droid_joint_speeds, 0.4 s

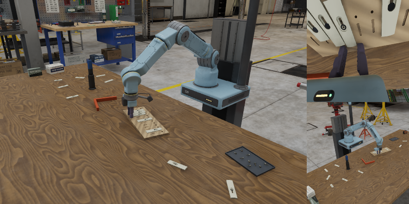R joints -14 57 -15 74 0 58 -2, 691 57 24, 2 -2 -100, 31 95 -1, 24. Torso joints 455. Base. Camera 1270 935 551, -58 -71 -40, -77 63 0

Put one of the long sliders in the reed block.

[0.01, 0.02, 0.00, -0.06, -0.02, 0.04, -0.02, 0.67, 0.000, 0.000, 0.000, 0.000]
